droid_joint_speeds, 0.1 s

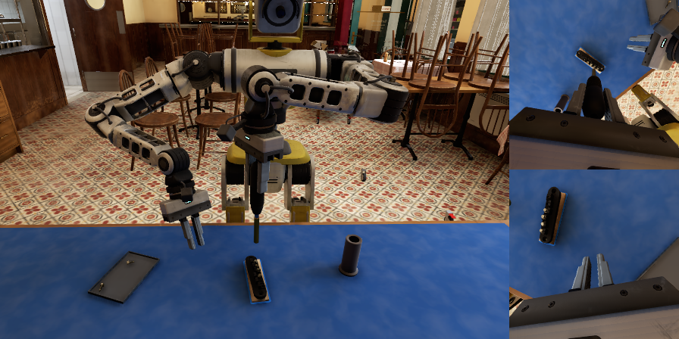R joints 31 63 -59 122 -131 60 23, 387 -210 75, 33 24 -91, 56 -83 -1, 13. L joints 87 1 -79 81 85 -100 -161, 425 -64 263, 0 -1 -100, -86 -50 0, 31. Torso joints 442. Base. Camera 1024 -98 588, -90 4 -44, 4 100 2

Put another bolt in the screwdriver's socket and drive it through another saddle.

[0.02, 0.05, 0.16, -0.21, 0.20, 0.64, 0.94, 0.88, -0.01, -0.01, 0.01, 0.12, 0.01, -0.02, 0.13, 1.00, 0.000, 0.000, 0.000, 0.00]
